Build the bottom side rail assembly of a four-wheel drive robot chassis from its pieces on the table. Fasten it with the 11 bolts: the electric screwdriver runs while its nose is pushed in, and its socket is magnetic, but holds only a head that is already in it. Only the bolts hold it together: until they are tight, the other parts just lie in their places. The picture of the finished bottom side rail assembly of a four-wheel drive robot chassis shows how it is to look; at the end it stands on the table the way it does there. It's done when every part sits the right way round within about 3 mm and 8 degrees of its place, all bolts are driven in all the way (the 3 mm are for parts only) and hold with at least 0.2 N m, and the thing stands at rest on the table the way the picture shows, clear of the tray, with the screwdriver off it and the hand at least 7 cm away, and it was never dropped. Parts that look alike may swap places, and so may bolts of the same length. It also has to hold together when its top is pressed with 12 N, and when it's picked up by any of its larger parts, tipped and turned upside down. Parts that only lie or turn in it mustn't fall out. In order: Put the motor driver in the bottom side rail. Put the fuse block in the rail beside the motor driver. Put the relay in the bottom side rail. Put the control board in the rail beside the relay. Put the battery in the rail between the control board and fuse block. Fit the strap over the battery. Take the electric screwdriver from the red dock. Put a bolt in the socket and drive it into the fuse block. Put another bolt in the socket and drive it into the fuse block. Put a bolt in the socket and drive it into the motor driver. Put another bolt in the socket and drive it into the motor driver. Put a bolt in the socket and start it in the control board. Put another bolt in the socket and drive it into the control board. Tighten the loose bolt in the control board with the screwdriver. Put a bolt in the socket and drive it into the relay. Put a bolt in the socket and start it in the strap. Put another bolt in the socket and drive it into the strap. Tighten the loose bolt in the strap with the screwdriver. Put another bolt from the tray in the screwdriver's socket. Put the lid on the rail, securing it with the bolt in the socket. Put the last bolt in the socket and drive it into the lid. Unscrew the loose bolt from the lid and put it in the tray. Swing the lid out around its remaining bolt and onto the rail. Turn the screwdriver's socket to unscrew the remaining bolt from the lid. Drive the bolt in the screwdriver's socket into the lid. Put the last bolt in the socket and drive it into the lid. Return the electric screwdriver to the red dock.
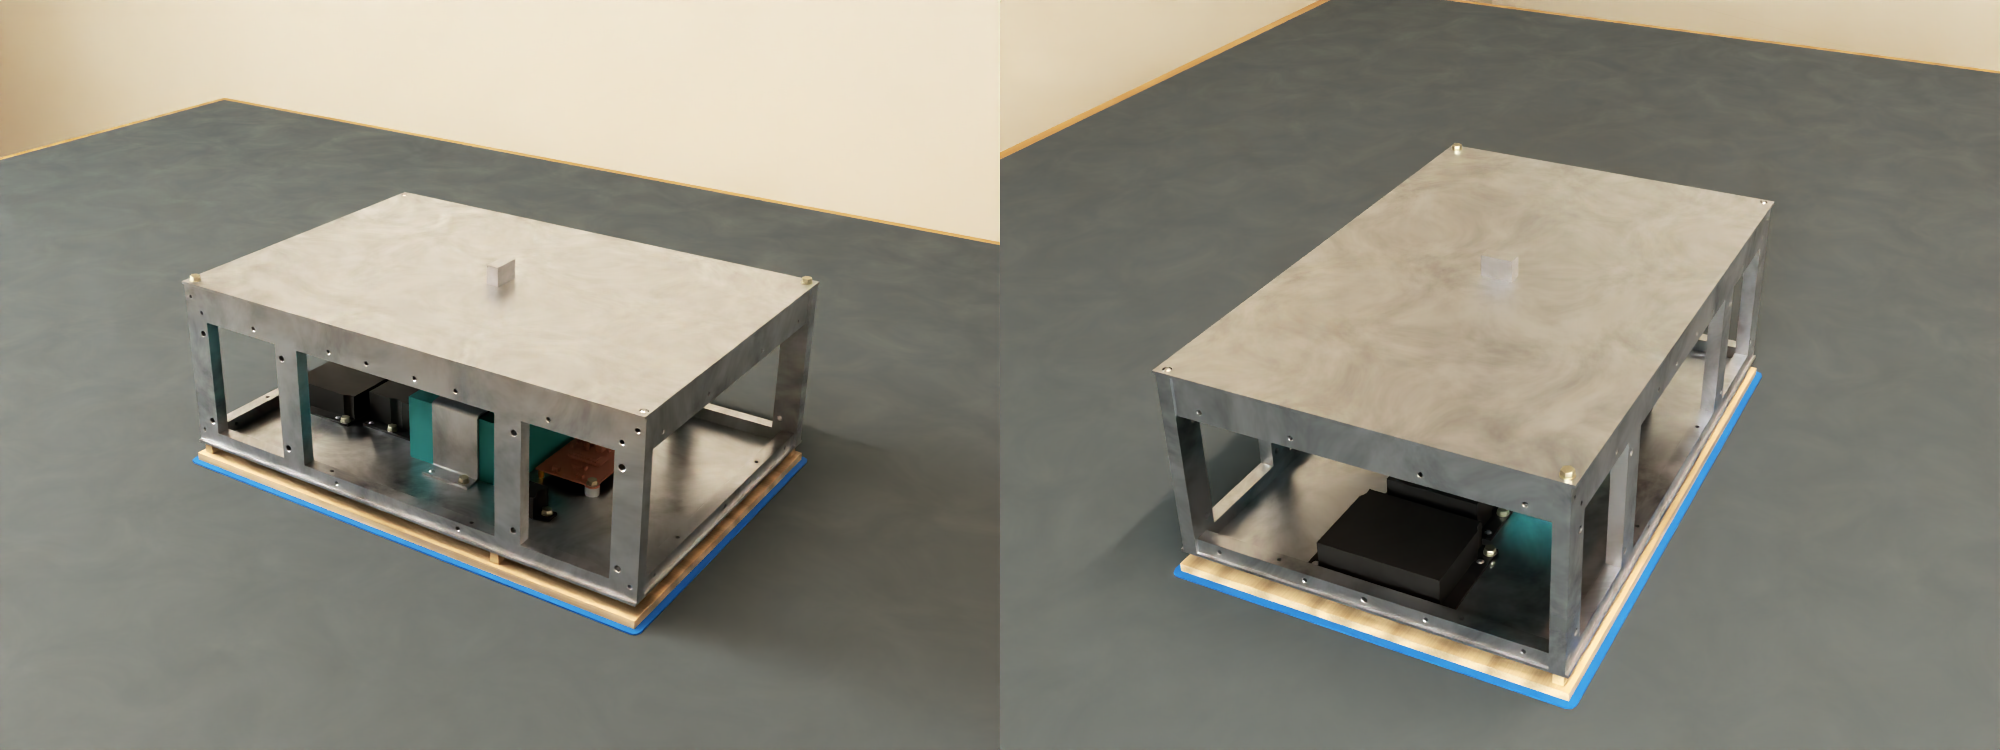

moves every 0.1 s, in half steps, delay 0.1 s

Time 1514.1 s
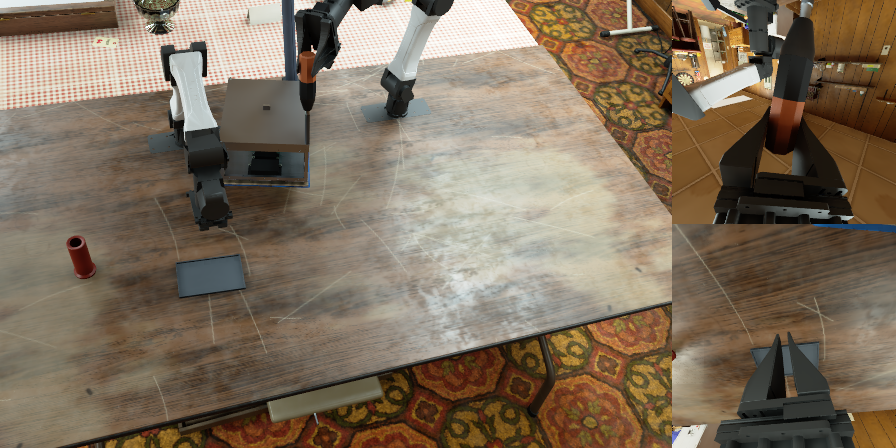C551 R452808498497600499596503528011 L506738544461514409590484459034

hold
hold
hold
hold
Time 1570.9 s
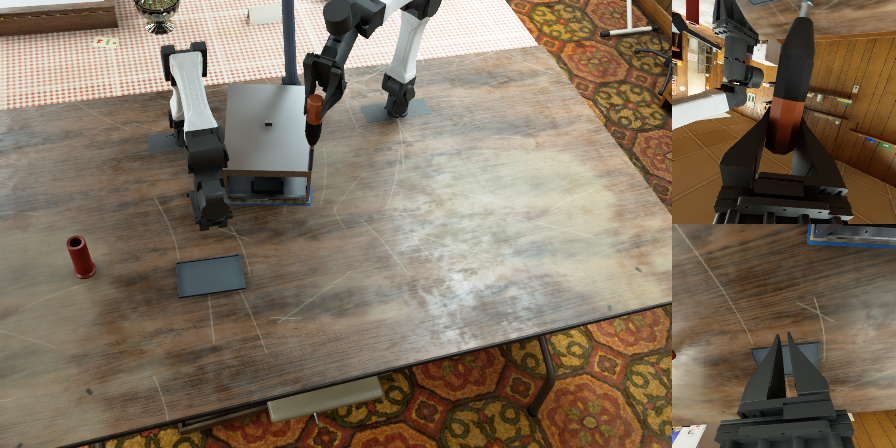C551 R452808498497600499596503528011 L511753528468532411594499466034

hold
hold
hold
hold
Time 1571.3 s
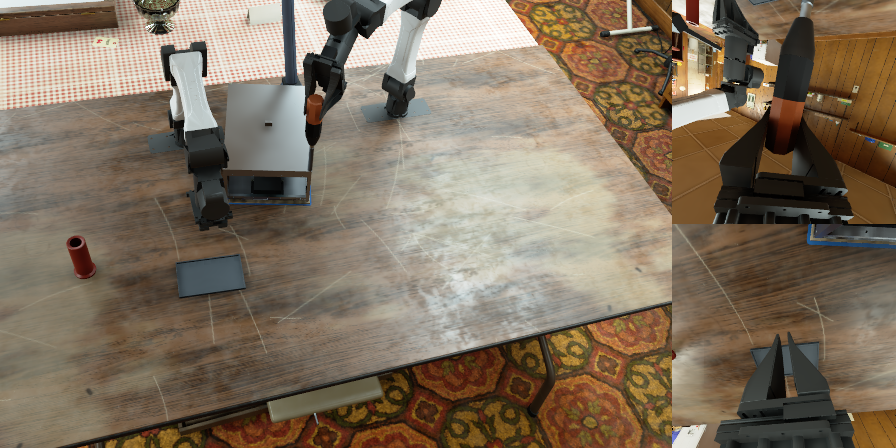C551 R452808498497600499596503528011 L511753528468532411594499466034

hold
hold
hold
hold
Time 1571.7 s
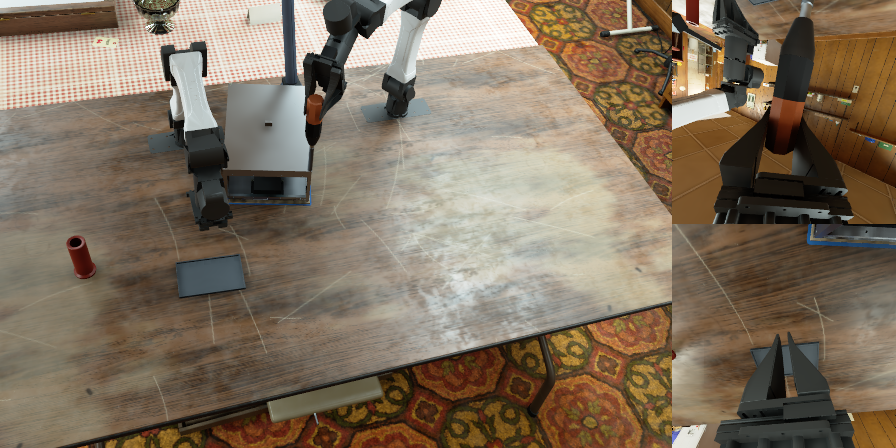C551 R452808498497600499596503528011 L511753528468532411594499466034

hold
hold
hold
hold
